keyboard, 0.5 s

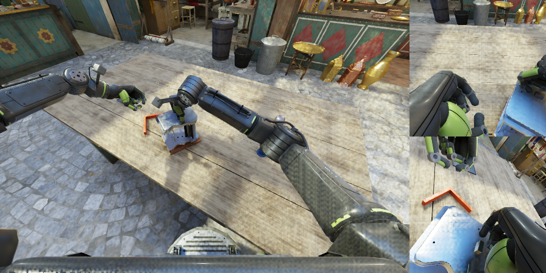R -116 424 466, -8 100 4, -49 -7 87, 22, tips 16 20 106, 17 71 107, 6 44 73, -10 41 63, -22 40 57. L -258 390 490, 58 79 -17, -21 -5 -98, 4, tips 17 -33 107, 18 -61 108, 7 -43 74, -10 -40 66, -21 -39 60. Base. Head 0 50. Camera 581, 0 77 64, 100 0 0

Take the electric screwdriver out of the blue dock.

R> d1 r22 x3 thumb 0 3 0 middle 0 0 1 ring 0 0 3 little 1 -1 3
